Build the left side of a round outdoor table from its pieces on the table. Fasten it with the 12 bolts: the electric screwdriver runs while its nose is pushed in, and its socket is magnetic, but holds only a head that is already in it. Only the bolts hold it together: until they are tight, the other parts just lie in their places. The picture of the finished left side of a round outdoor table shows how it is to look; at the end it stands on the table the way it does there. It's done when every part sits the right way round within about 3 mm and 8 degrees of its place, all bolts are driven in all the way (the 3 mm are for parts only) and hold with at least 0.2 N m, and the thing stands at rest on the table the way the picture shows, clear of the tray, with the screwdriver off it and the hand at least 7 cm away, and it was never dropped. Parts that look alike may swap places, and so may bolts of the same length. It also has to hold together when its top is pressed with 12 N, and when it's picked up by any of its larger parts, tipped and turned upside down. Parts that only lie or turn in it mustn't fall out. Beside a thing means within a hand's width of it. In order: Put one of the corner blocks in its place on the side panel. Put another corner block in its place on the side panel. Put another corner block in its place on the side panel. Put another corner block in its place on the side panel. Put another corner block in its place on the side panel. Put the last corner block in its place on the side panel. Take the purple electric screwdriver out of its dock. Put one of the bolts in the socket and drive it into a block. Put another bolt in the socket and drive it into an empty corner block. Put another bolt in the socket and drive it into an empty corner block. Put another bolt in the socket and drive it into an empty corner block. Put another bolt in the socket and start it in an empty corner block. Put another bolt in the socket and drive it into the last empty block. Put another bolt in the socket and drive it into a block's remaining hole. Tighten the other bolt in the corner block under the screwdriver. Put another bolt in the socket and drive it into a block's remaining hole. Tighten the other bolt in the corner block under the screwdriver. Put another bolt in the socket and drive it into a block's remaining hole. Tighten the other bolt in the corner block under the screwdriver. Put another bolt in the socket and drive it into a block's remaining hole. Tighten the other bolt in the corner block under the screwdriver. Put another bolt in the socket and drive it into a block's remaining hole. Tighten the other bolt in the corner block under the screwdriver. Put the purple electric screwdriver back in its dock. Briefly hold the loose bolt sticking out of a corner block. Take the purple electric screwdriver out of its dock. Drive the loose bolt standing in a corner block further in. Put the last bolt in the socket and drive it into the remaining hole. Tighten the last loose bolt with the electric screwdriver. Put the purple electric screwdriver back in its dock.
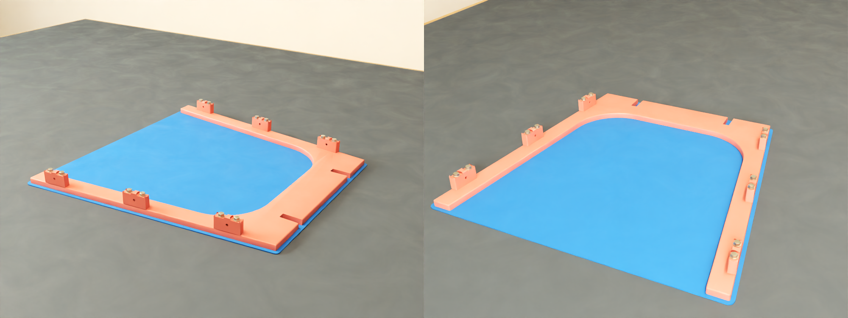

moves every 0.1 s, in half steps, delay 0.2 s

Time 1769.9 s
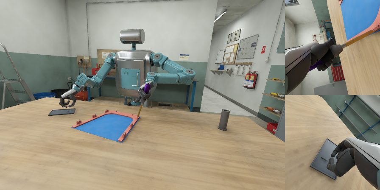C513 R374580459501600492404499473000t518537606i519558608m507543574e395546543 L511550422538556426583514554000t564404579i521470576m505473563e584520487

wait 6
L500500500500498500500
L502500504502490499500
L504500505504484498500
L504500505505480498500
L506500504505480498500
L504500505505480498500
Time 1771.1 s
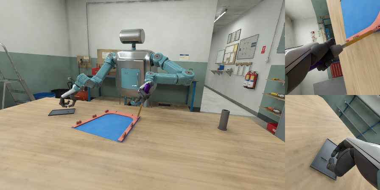C513 R374580459501600492404499473000t518537606i519558608m507543574e395546543 L512550423546557432578512562000t564404579i521470576m505473563e580523485

L504500505505480498500
L504500505505480498500
L502500505504480498500
L502500505504480498500
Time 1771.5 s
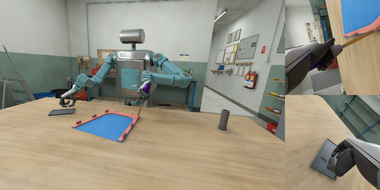C513 R374580459501600492404499473000t518537606i519558608m507543574e395546543 L514551424556559442568508573000t565404579i521470576m505473563e575527483

L503500507505480498500
L503500507505480498500
L502500505505480498500
L502500505505480498500
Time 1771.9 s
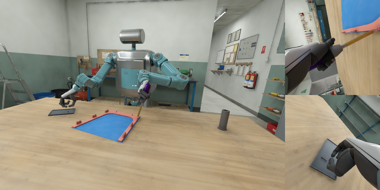C513 R374580459501600492404499473000t518537606i519558608m507543574e395546543 L515551426565560452557504582000t565404579i521470576m505473563e569530481

L502500505504482498500
hold
hold
hold
